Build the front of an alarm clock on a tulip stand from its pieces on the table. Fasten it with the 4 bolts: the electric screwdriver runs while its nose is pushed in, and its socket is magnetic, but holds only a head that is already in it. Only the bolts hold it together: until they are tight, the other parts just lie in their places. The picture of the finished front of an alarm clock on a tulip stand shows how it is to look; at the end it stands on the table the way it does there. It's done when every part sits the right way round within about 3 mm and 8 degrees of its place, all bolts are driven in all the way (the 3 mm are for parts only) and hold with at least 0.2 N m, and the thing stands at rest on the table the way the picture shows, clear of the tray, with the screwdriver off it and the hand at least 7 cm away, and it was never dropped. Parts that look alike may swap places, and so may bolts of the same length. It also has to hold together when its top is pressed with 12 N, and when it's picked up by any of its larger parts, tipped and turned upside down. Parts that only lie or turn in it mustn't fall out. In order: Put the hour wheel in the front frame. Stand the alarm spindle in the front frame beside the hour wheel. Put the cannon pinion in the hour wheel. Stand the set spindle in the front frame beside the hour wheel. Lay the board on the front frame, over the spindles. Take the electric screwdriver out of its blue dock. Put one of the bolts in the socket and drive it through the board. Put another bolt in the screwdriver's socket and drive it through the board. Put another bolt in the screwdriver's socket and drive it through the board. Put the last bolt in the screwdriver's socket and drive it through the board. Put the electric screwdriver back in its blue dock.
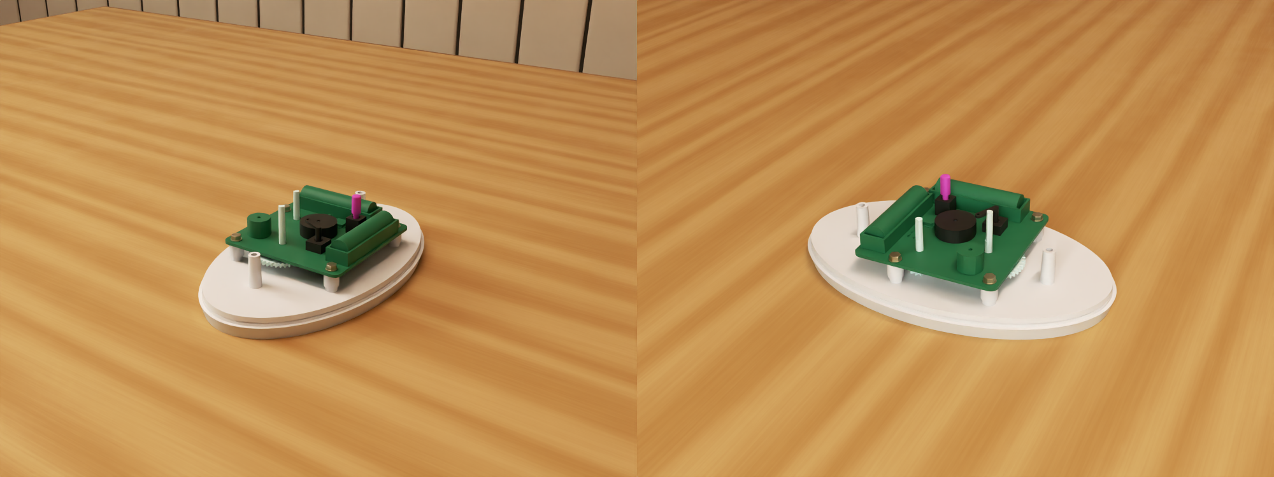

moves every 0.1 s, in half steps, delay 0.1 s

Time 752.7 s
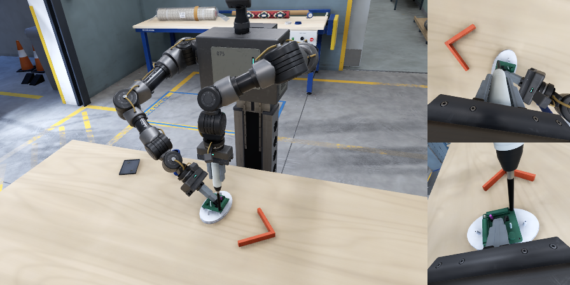C531 R491705483571561466456500410000e406631549 L494671471500600500409500542030e549574475

L500510500
L500510500500502500500
hold
L500506500500500500500
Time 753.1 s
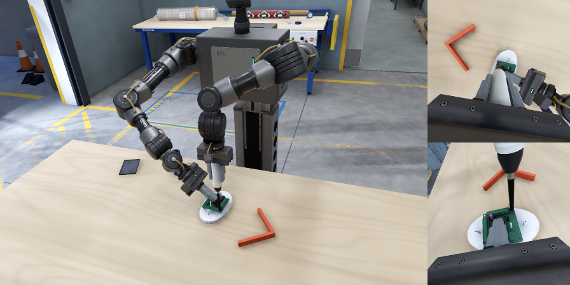C531 R491705483571561466456500410000e406631549 L494672471500600500410500543030e549575475

L500508500
hold
hold
L500508498
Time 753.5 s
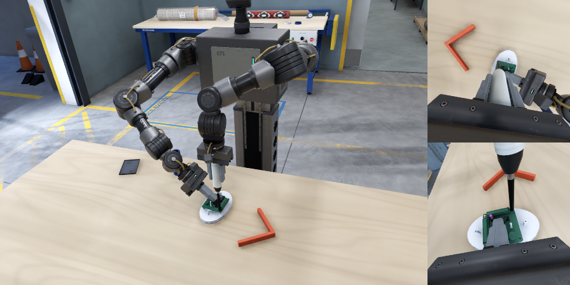C531 R491705483571561466456500410000e406631549 L494672472500600499409500542030e549575475

hold
hold
L500510500
hold
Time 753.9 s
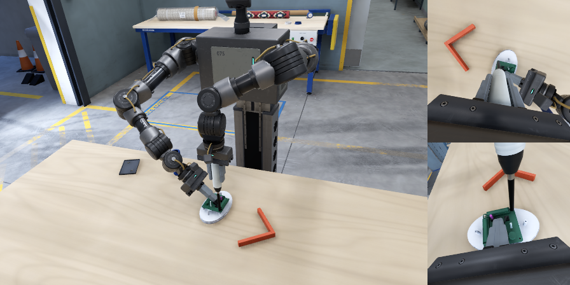C531 R491705483571561466456500410000e406631549 L494672471500600500409500542030e549575475

hold
hold
hold
L500510500
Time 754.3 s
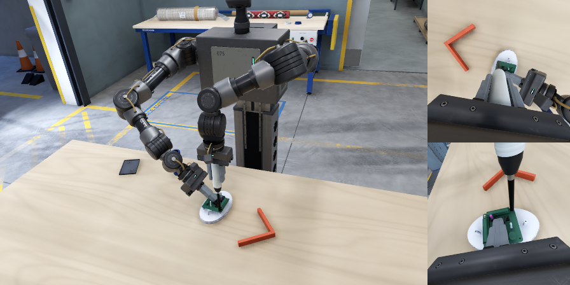C531 R491705483571561466456500410000e406631549 L494672472500600500409500542030e549575475

hold
hold
hold
L500510498
